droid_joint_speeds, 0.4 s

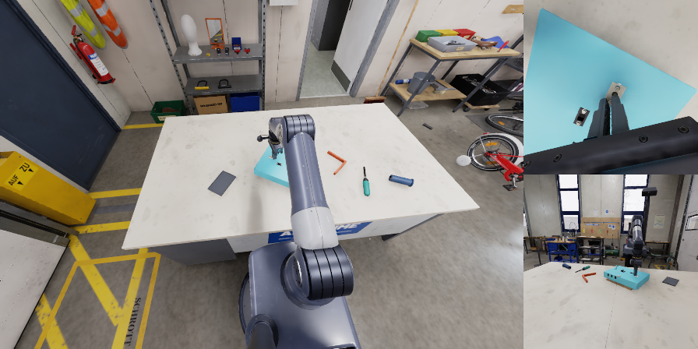R joints 0 76 43 0 61 79, 686 3 82, 0 0 -100, 98 19 0, 6. Torso joints 586. Base. Head -6 54. Camera 15 146 843, 58 -6 -81, -10 -99 0

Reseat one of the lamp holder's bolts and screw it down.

[0.00, 0.01, -0.02, 0.01, 0.02, -1.22, 1.00, 0.000, 0.000, 0.000, 0.000, 0.00, 0.00]
